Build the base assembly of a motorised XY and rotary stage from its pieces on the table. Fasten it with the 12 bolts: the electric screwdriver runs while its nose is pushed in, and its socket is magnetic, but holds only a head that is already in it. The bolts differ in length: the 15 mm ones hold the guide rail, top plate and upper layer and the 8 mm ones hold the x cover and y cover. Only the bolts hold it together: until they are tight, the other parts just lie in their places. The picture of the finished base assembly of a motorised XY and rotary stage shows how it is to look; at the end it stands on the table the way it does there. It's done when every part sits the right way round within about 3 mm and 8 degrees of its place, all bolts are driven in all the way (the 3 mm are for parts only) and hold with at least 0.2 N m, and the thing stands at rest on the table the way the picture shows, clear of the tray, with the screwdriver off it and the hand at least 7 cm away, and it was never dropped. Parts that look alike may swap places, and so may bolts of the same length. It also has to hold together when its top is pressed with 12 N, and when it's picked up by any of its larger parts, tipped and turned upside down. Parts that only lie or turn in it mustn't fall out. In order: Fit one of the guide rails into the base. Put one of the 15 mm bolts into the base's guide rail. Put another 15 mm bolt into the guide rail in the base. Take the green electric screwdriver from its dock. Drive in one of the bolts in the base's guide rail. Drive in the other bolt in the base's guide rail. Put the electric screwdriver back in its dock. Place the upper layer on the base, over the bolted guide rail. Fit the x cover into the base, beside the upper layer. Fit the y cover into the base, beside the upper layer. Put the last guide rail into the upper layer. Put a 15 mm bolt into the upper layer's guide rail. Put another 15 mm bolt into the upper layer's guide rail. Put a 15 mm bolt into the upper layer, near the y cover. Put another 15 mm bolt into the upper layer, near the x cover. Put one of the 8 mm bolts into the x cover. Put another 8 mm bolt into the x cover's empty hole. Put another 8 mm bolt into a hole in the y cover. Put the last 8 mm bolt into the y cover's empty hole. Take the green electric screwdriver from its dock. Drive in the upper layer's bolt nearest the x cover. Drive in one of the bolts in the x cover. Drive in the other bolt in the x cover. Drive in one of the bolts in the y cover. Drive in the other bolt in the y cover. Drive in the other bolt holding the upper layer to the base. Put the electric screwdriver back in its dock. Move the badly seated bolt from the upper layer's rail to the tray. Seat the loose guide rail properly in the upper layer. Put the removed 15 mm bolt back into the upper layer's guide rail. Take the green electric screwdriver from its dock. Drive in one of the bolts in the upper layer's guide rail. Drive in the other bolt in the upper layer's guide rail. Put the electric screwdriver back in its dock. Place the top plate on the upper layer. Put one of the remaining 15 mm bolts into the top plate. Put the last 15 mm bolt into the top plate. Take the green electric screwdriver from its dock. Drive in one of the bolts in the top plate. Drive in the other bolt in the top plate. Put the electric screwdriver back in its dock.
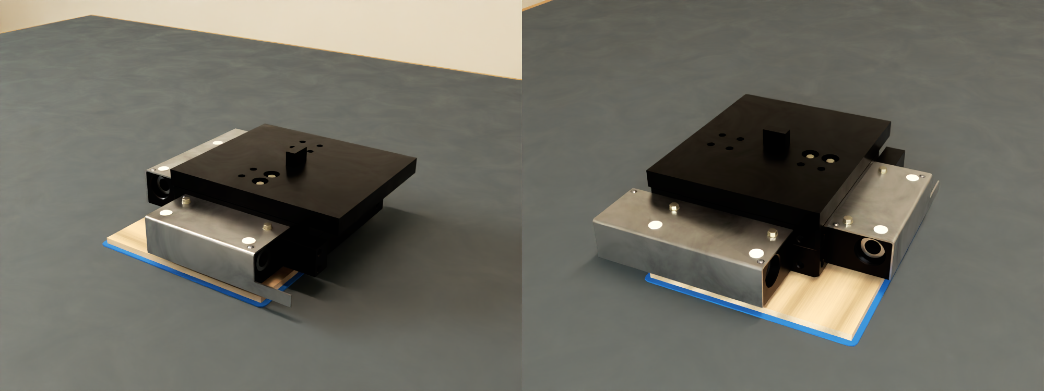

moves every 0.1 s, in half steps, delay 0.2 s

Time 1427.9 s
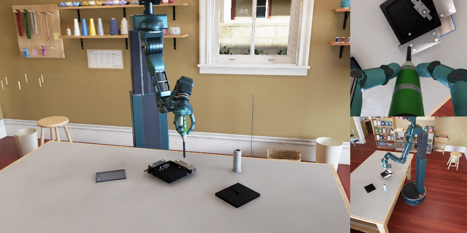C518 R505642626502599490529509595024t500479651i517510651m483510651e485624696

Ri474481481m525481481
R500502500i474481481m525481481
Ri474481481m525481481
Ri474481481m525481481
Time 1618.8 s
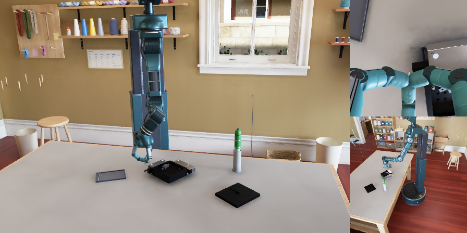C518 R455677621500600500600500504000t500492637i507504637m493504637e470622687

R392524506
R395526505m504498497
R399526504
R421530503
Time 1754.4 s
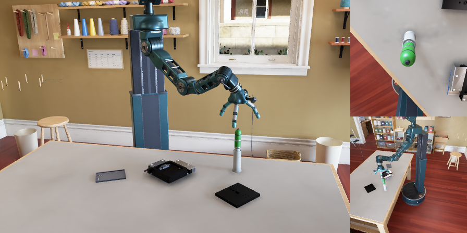C518 R574629630503600502402503483148t500393639i593554638m407554638e514593673

hold
Rt500499499
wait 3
Rt500501500i499500500m501500500
R500488500t500506506i494496504m506496504
R500470500t500512510i489494508m511494508
R500458500t500511509i489494508m511494508
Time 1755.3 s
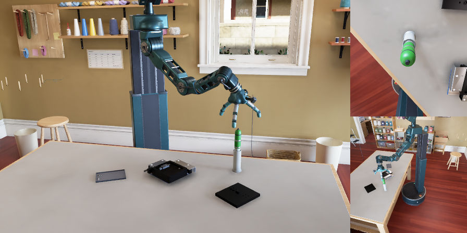C518 R574629630503600502402503483148t500392635i594554638m407554638e514593673

R500458500t500511508i491495507m506497505
R499470502t500503502i494497504m505497504
Rt500503502
Rt500501499i495497502m505497502
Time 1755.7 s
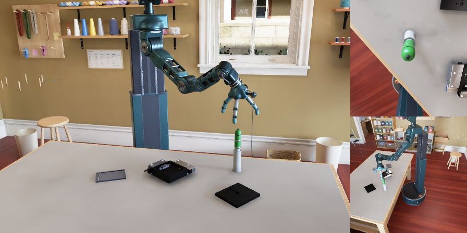C518 R574622630503600501402503483148t500405646i583548646m418548646e515591672

Rt500509503i485491506m515492506
Rt500517506i475486508m524486508
Rt500521507i475486507m525485507
R501500503t500493498i512507495m489507495 B498500505
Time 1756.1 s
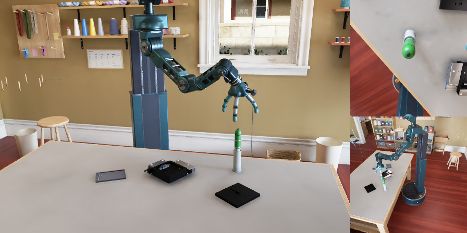C518 R574620630503600502402503483148t500409648i575543650m425544650e515590672

R509500509500498500500i521512493m480512493 B493500513
R522500522500494500500 B488500524
R532498537500492500500 B483500534
R535496545500490500500t500498500 B479499544
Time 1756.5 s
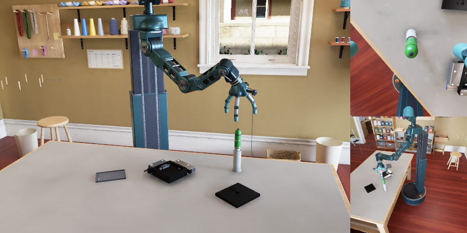C518 R576620633503600502402503481148t500413650i571541652m429541652e516590674

R534498544499490502500t500499500 B474499552
R532498542498492499500t500501500 B471498559
R524500538498492499500 B467498565
R518498537500492500500 B464498572
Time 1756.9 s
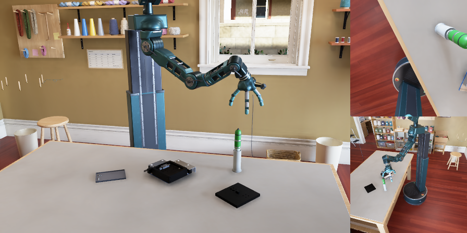C518 R592620663502600502407502464148t500408649i579545649m421545649e526589692

R514498534500494500500 B461497576
R514498533501494498500 B460497583
R510498530 B458497584
R504498520500496500500 B457496585
